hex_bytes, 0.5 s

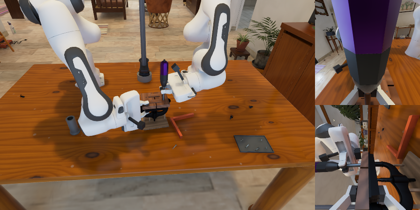R -45 537 644, 88 0 47, 0 100 0, 34. L 30 466 685, -97 14 -21, -20 7 98, 10. Camera 669, 1 63 78, 100 -1 0

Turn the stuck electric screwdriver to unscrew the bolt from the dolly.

800800800800800800FFF7FF7FB7F8B447DA78EFFE
